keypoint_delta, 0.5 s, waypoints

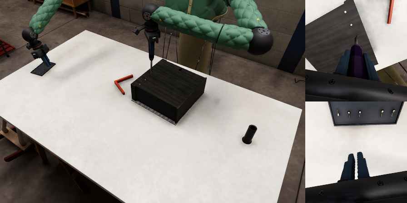R -688 921 1250, 27 95 -13, 20 8 98, 8. L -9 700 1071, 0 100 0, -26 0 97, 27. Base. Camera 1758, 0 71 70, 100 0 0

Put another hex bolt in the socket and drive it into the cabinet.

R445534507482505505495501510 L500499500502500491497500510 B500500500
